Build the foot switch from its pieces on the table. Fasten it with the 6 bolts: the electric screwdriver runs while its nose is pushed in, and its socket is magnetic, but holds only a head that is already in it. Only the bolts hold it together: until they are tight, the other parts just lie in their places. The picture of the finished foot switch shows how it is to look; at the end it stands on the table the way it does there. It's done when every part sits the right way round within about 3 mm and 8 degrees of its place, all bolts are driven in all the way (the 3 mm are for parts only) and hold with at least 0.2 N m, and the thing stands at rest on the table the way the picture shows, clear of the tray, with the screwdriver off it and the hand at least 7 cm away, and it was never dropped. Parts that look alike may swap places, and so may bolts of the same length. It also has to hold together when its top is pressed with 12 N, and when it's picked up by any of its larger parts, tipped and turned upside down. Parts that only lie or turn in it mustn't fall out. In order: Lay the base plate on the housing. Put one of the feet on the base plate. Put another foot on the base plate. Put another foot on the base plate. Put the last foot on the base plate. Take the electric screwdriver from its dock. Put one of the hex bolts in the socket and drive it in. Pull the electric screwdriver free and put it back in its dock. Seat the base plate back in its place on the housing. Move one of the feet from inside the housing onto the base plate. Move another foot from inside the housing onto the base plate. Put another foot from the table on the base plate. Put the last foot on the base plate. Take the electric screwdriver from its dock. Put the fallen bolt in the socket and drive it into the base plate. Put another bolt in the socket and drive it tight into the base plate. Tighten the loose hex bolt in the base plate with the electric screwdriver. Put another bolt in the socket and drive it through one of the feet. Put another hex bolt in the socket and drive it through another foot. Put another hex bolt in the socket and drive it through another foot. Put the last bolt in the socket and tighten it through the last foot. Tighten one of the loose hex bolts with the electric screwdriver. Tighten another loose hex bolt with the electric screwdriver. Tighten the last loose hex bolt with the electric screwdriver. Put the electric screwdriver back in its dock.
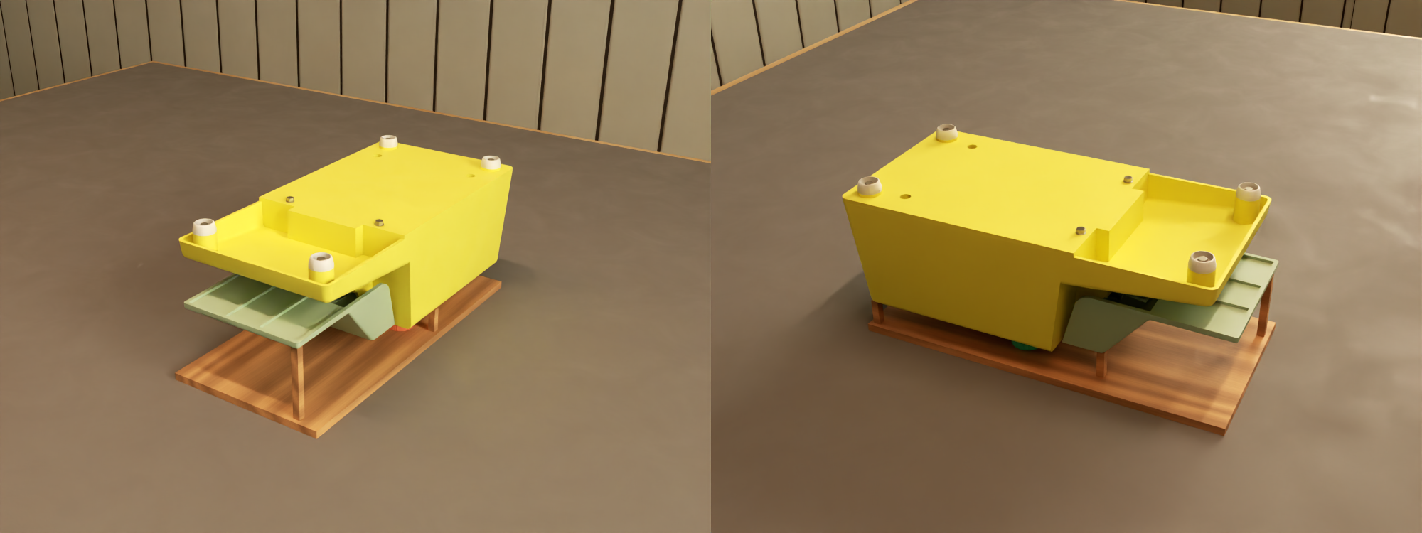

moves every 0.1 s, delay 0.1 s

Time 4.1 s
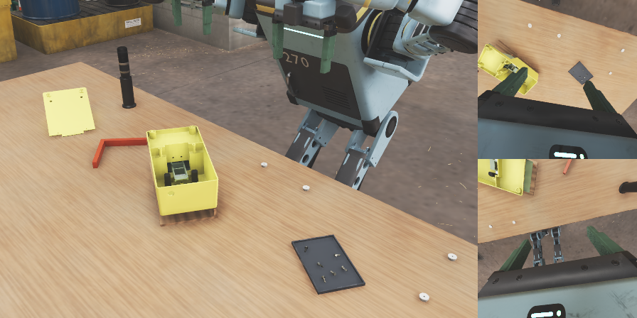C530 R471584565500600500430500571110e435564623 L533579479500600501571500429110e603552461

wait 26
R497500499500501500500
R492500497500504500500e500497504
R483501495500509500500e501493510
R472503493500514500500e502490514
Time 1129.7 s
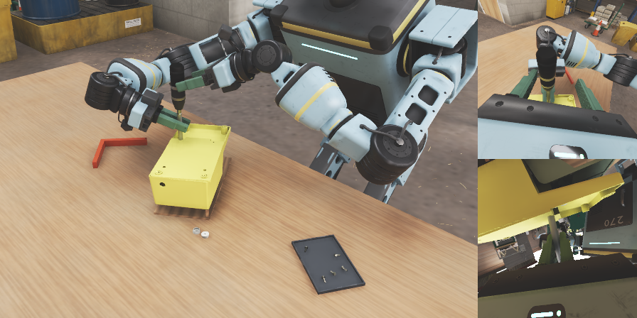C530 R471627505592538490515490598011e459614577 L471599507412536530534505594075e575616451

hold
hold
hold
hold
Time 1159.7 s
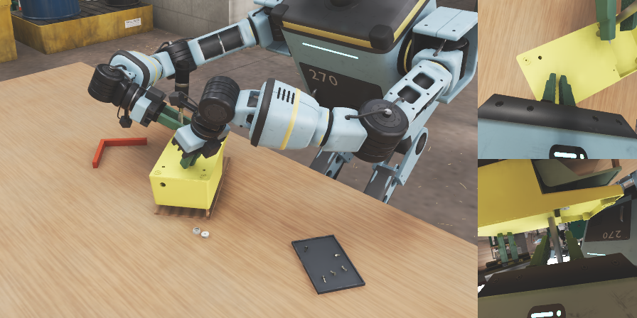C530 R471628506588547488512502599032e456611581 L473635475464586536571500570008e568603452

hold
hold
hold
hold
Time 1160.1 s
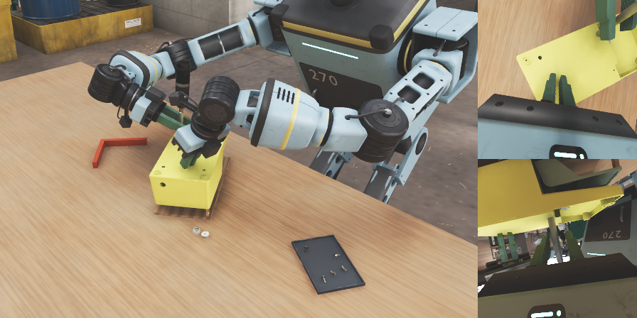C530 R471628506587547488512502599032e456611581 L473635475464586536571500570008e568603452

hold
hold
hold
hold
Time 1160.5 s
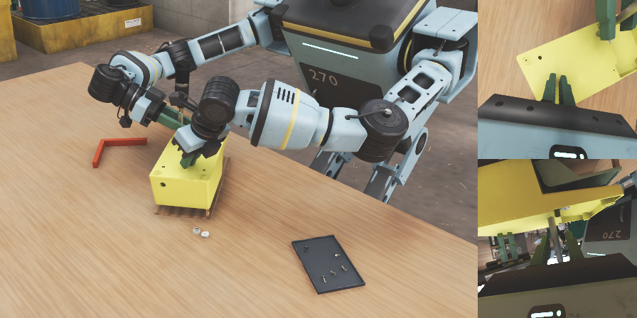C530 R471628506587547488512502599032e456611581 L473635475464586536571500570008e568603452

hold
hold
hold
hold
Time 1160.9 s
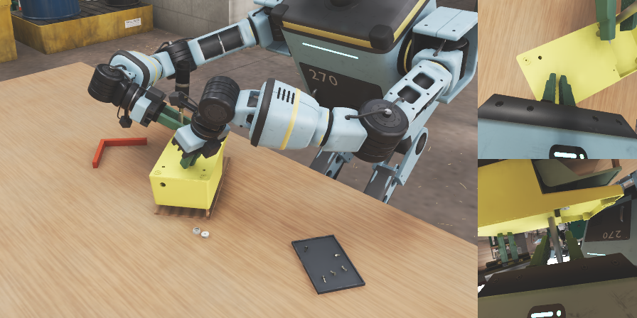C530 R471628506587547488512502599032e456611581 L473635475464586536571500570008e568603452

hold
hold
hold
hold
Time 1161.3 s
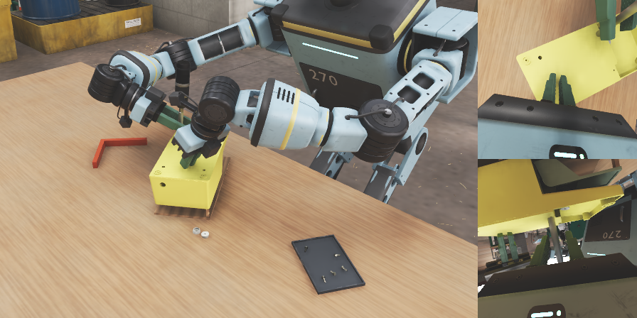C530 R471628506587547488512502599032e456611581 L473635475464586536571500570008e568603452

hold
hold
hold
hold
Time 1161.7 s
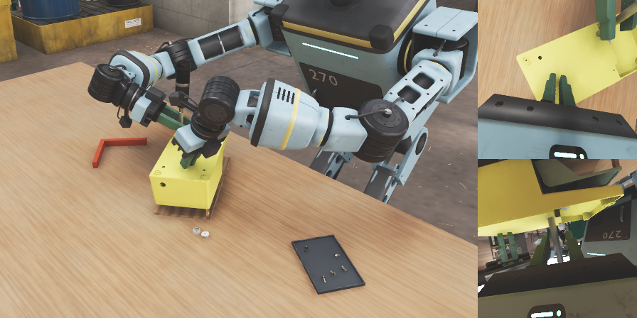C530 R471628506587547488512502599032e456611581 L473635475464586536571500570008e568603452

hold
hold
hold
hold
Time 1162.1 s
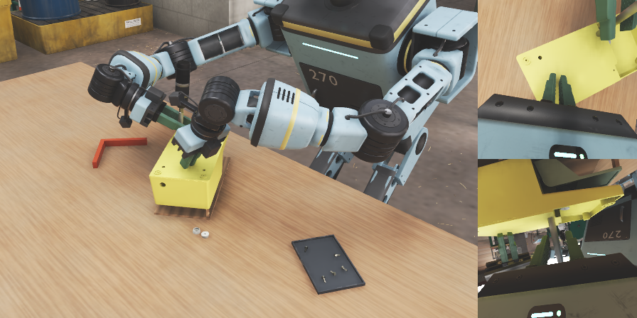C530 R471628506587547488512502599032e456611581 L473635475464586536571500570008e568603452

hold
hold
hold
hold
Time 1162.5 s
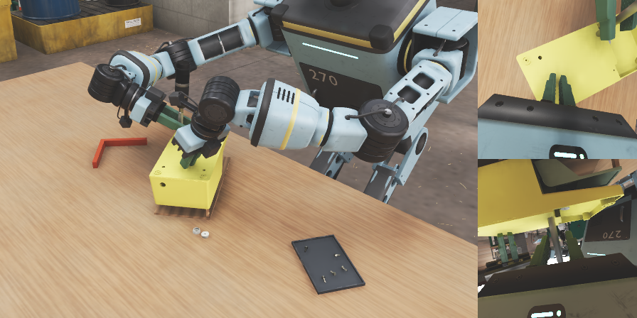C530 R471628506587547488512502599032e456611581 L473635475464586536571500570008e568603452

hold
hold
hold
R499501499500501500500
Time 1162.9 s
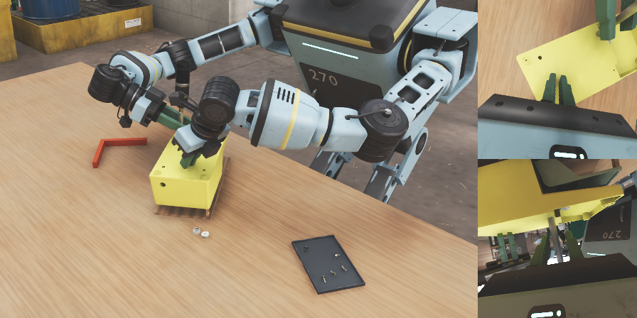C530 R471628506587547488512502599032e456611581 L473635475464586536571500570008e568603452

R499501498499504500500
R499500498499508499500
R499500497499512499500
R499500496499516499500
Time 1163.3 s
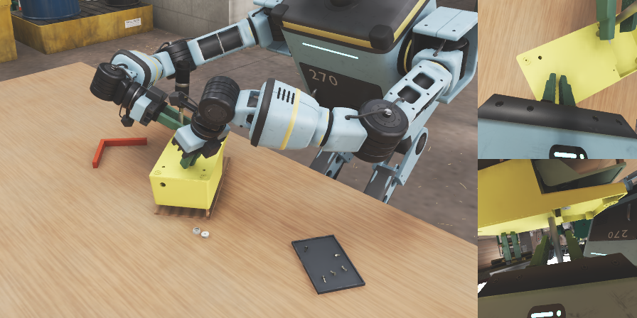C530 R471627505586546480521503598032e456612584 L473635475464586536571500570008e568603452

R498501495499518499500
R498501496498518499500
R498500496498518499500
R498500496498518499500
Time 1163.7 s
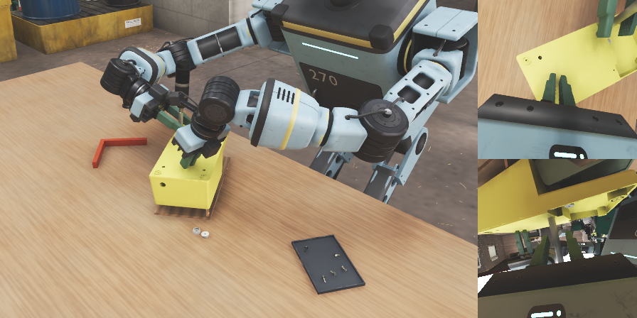C530 R471627504579545458545505589032e455615596 L473635475464586536571500570008e568603452

R497501497498518500500
R497501497499517500500e500499529
R497500497499518499500
R496501497498518499500
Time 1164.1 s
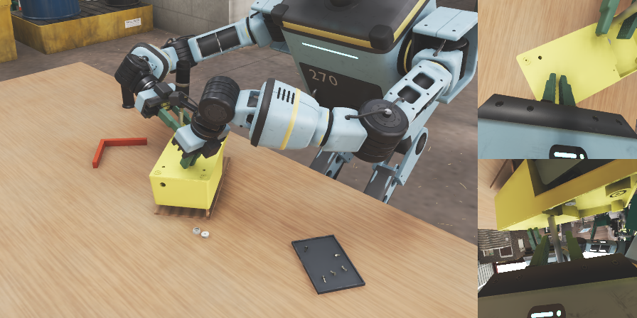C530 R471627503565544437567507574032e455616609 L473635475464586536571500570008e568603452

R496501497498518500500
R497500497499518500500
R497501498499518500500
R496501498498518500500
